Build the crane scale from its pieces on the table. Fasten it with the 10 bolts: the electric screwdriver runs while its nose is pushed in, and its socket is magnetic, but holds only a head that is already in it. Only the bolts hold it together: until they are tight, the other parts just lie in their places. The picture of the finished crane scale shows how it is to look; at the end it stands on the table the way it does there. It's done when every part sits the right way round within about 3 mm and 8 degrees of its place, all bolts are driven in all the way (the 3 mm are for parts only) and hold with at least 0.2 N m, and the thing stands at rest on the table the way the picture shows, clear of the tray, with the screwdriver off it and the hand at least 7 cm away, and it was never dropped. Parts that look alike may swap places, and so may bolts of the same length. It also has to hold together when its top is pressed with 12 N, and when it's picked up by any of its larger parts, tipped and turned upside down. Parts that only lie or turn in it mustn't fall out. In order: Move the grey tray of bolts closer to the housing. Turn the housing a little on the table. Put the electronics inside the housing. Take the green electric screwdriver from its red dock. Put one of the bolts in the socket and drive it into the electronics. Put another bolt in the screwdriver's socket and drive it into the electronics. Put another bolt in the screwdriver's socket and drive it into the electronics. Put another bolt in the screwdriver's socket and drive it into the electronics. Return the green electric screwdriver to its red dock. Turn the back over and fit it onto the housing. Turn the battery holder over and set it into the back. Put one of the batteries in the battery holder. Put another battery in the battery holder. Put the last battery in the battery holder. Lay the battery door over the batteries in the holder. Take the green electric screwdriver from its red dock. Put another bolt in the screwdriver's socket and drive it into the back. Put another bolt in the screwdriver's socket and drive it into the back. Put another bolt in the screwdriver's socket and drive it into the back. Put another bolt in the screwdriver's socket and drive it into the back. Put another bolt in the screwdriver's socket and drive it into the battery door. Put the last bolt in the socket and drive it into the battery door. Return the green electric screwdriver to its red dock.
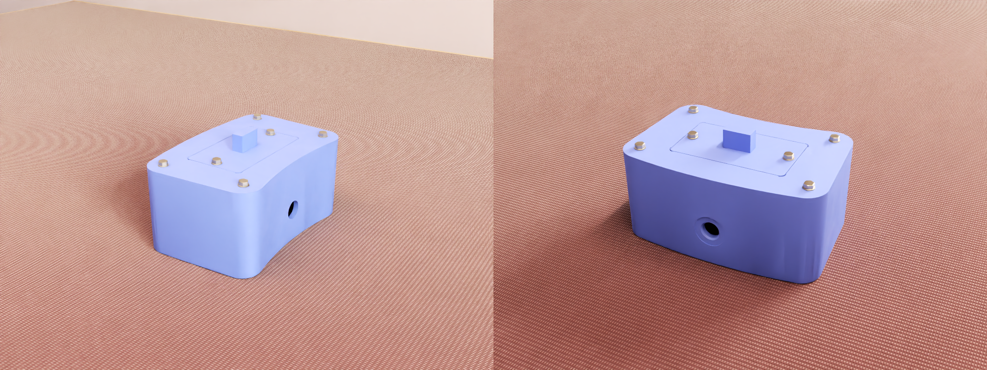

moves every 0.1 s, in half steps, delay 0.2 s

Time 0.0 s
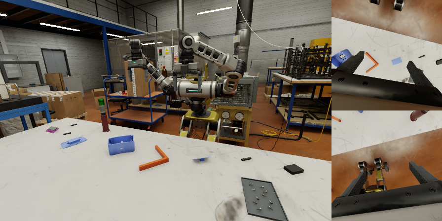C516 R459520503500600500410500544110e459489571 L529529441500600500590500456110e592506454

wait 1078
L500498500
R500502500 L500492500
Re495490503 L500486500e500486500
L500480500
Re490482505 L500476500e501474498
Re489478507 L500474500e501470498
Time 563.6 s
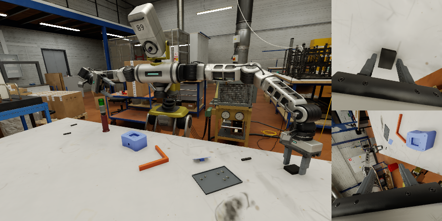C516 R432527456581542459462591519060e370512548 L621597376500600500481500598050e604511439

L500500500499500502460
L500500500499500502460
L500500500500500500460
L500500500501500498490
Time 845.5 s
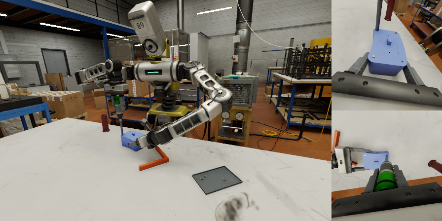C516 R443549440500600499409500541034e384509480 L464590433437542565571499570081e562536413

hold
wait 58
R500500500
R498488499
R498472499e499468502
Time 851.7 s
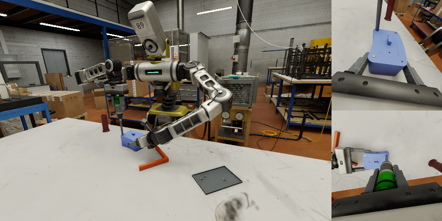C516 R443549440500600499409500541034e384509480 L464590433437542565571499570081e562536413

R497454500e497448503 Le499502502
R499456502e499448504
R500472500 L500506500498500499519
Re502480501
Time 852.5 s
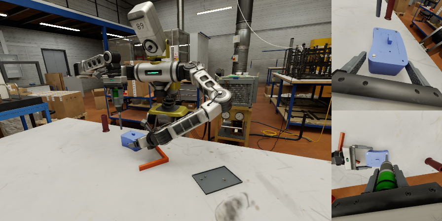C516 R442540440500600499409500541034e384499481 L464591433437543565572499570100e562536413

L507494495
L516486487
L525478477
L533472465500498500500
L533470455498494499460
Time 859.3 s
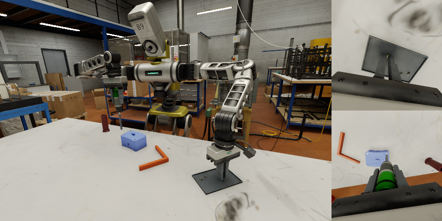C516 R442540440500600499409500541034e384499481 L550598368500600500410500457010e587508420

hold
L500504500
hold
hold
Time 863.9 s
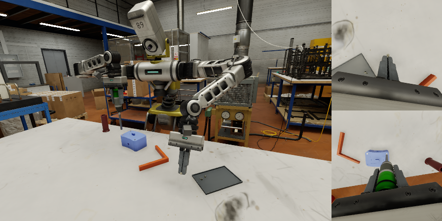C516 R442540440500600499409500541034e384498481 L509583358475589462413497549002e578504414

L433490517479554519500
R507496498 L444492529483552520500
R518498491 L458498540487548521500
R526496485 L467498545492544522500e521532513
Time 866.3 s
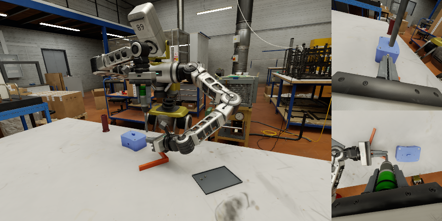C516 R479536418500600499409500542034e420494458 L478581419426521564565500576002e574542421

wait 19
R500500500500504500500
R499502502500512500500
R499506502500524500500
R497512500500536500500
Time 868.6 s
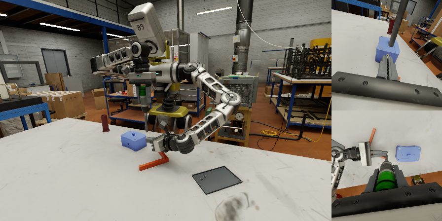C516 R479536418499600499411500546034e420494458 L478581419426521563565500576002e574542421

R497516500500542500500
R499516502500536500500
R499514502500526500500
R499512502
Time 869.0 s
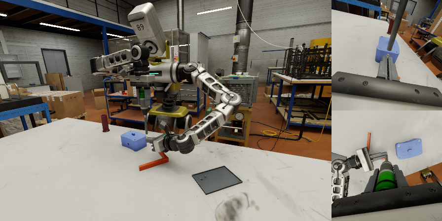C516 R478539418499600499427500568034e419495458 L478581419426521563565500576002e574542421

R499506502500504500500
R500502500
L501498498
R500498500
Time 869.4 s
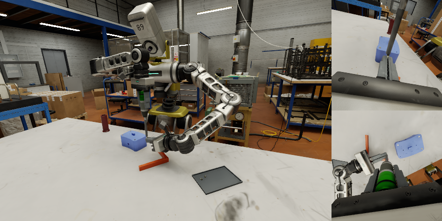C516 R478541418499600499431500572034e418496458 L478581419426521563565500576002e574542421

hold
hold
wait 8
R502502501
R502506501500502500500
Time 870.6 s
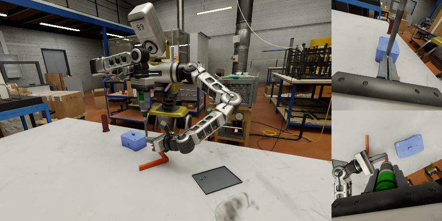C516 R478541418499600499431500572034e418496458 L478581419426521563565500576002e574542421

R502504501500508500500
R500502500500516500500
R500502500500520500500
R500502500500518500500
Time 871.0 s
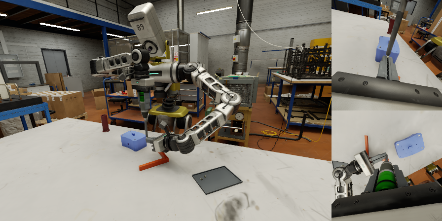C516 R478542418499600499435500576034e418496458 L478581419426522563565500576002e574542421

R502504501500504500500 L499498502502500501500
R502506501500492500500
R500506500498492499500
R500504500498496499500 L498496499
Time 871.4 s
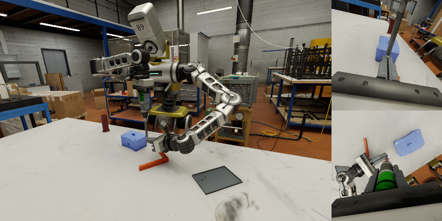C516 R478543419499600500439499579034e419496458 L478582419426521563565500576002e574542421

hold
hold
hold
hold
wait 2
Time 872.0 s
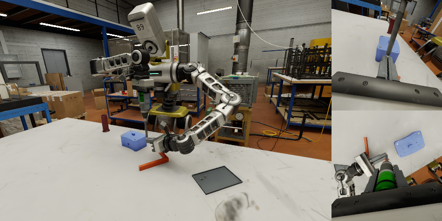C516 R478543418499600499437500578034e418496458 L478582419426521563565500576002e574542421

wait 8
R502502501500498500500
R502500501500496500500
R502498501501492498500
R500496500501490498500
R500494500500490500500
R500492500500492500500
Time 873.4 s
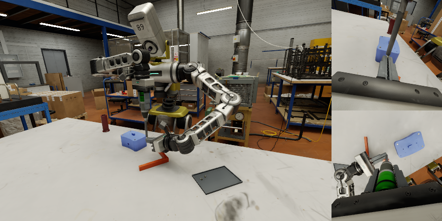C516 R478542419499600499435500576034e419496458 L478581419426521564565500576002e574542421

R500492500500494500500
hold
hold
hold
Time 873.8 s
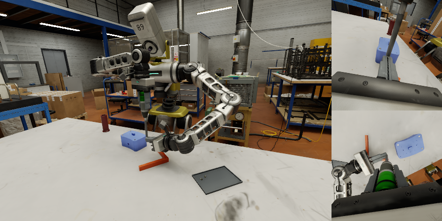C516 R478542418499600499431500572034e419496458 L478580418426520564565500576001e574542421

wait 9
R502494501
R502492501
R502488501
hold
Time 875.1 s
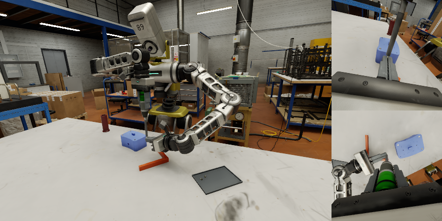C516 R478541418499600499431500572034e419496458 L478581418425520564565500576001e574542421

hold
hold
hold
hold
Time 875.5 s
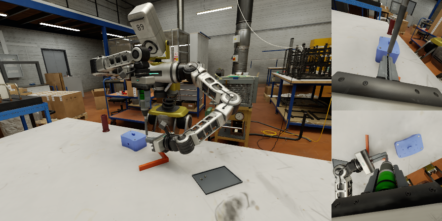C516 R478540419499600499431500572034e419495458 L478581419426521564565500576002e574542421

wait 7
R500500500
R500506500
R498512499500502500500
R498508499500508500500
R500502500500516500500
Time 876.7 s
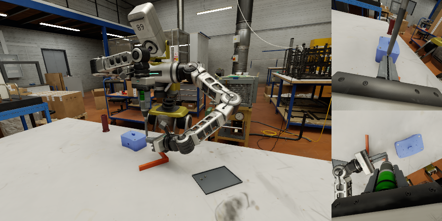C516 R478542418499600499431500572034e419496458 L478581418426521563565500576002e574542421

R499500502500520500500
R499500502500518500500
R500502500500504500500
R502502501500492500500
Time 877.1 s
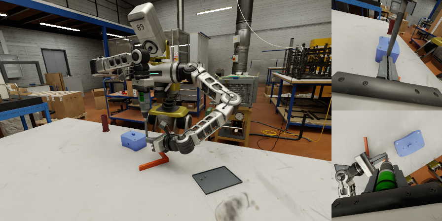C516 R478542418499600500441500580034e418496458 L478581419426521563565500576002e574542421

R502502501500492500500
R500502500500496500500
hold
L500496500
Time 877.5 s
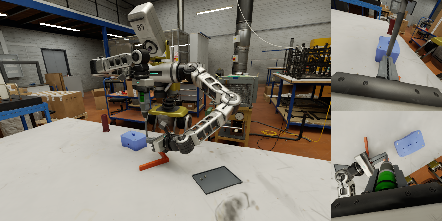C516 R478543418499600500437500578034e418496458 L478582419426521563565500576002e574542421

hold
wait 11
R502498501
R502494501
R502488501
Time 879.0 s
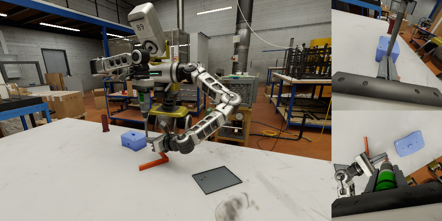C516 R478542418499600500437500578034e419496458 L478581419426521563565500576002e574542421

R500478500
R501470498
R500468497
R497474497 L502504501
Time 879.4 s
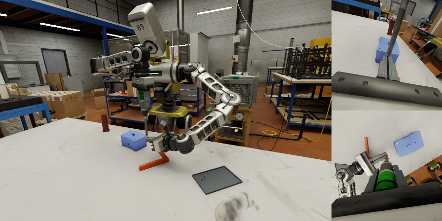C516 R478539418499600500437500578034e419494458 L478581418426521564565500576002e574542421

R497480497
R498490499
R500496500
L500500500
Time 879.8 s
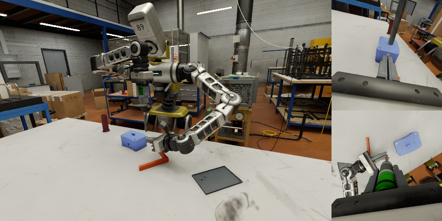C516 R478535418499600500437500578034e420493458 L478581419426521564565500576002e574542421

hold
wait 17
R502506501500506500500
R502514501500512500500
R500522503500518500500
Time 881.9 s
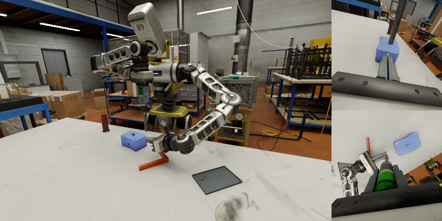C516 R478535418499600500439500579034e419493458 L478581419426521563565500576002e574542421

R500524503500518500500
R502520501500512500500
R502510501
R502504501
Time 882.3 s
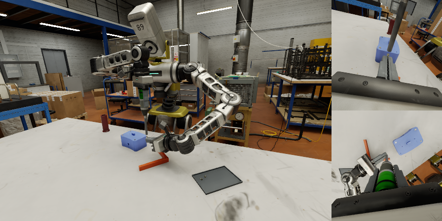C516 R478540418499600500448500585034e419495458 L478581419426521563565500576002e574542421

hold
hold
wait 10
R497502500
R497504500500498500500
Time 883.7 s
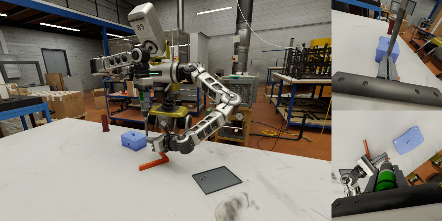C516 R478541418499600500448500585034e419495458 L478581419426521563565500576002e574542421

R500504500500484500500
R500500500500470500500 L500498500
R500498500500462500500
R500498500500460500500
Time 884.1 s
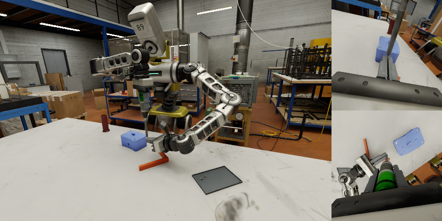C516 R478542418499600500439500579034e418496458 L478581419426521564565500576002e574542421

R502498501500460500500
R502498501500460500500
R500498500500460500500
R500498500500462500500
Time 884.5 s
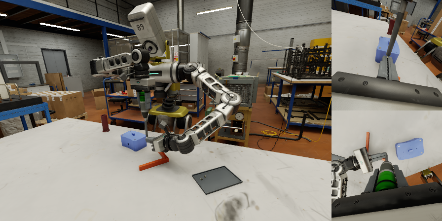C516 R478542419499600499418500558034e418497458 L478581419426521564565500576001e574542421

R499498502500462500500
R499498502500460500500
R500498500500460500500
R500498500500462500500
